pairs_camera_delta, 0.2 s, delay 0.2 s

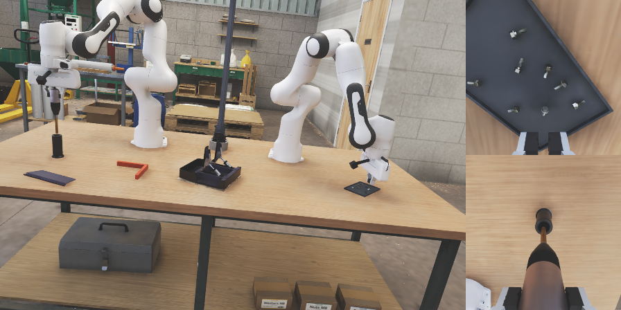R -728 -248 1407, -10 95 30, -99 -10 -1, 37. L 601 113 1495, -11 95 30, -6 -30 95, 8. Camera 527, 10 -95 -30

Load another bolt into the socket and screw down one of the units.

R: position x=+1 y=-17 z=-6 rotation rx=+0.0 ry=+0.0 rz=-0.1 grip=-10 | L: position x=+0 y=+0 z=+0 rotation rx=+0.0 ry=+0.0 rz=+0.0 grip=+1
